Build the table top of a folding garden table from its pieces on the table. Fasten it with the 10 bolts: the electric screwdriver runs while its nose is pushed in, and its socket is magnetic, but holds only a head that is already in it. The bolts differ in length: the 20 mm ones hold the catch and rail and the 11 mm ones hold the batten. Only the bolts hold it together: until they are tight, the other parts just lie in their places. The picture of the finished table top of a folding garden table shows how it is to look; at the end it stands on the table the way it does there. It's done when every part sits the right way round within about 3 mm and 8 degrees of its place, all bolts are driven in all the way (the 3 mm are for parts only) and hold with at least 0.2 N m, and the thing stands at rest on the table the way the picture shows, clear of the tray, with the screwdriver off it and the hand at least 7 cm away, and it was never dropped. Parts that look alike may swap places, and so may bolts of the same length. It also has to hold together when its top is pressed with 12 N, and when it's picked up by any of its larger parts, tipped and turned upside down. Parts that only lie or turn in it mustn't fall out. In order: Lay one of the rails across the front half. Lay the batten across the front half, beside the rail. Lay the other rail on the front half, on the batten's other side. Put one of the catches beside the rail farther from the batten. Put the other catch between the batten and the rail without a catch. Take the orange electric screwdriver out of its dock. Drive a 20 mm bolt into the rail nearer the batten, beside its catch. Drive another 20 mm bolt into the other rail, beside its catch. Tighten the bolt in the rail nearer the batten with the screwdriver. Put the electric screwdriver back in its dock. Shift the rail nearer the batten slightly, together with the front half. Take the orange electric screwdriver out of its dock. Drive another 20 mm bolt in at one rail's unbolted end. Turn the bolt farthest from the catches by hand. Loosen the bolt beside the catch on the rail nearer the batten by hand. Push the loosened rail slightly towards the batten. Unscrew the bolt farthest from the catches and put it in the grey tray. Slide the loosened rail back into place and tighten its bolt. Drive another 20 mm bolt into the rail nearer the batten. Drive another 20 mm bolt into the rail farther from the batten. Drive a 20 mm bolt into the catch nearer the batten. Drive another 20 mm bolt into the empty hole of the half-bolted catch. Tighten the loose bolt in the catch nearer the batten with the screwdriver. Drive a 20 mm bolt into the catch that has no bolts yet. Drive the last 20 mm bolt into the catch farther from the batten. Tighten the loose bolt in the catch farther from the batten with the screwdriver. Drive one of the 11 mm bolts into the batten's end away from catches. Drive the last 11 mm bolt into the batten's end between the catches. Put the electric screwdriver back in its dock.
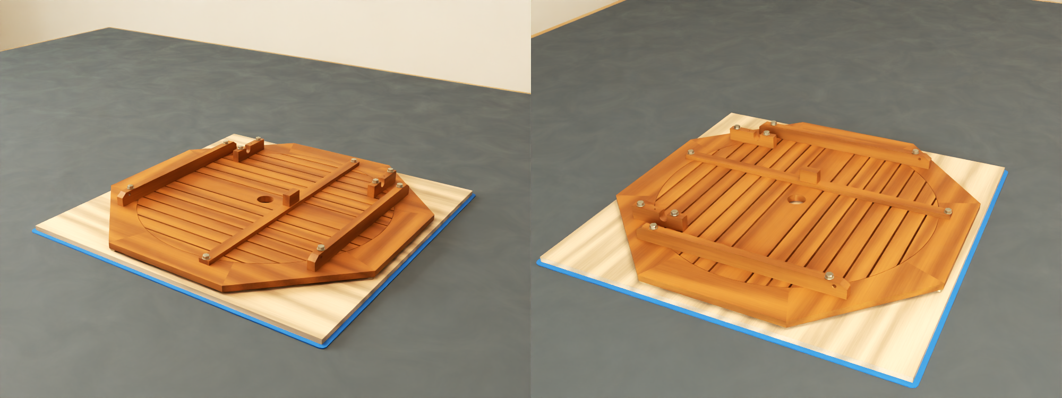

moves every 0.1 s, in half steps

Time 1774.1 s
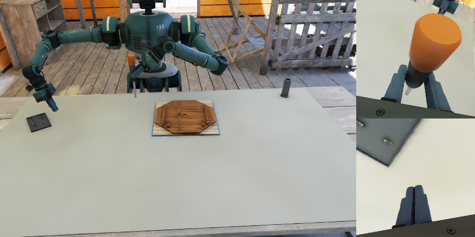C535 R346686544532595496511501599002e326618619 L445636540423561485479498598029e549640573

R606480505498500464500
R606482505496500464500
R606482503496502464500
R604484503496502464500
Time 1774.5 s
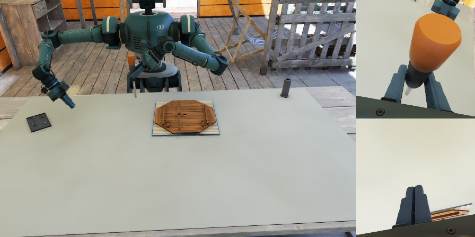C535 R369682545555583493512500599002e326618620 L445636540423561485479498598029e549640573

R602486503496500464500
R602488505496500464500
R604488503496502464500
R606488503496502464500
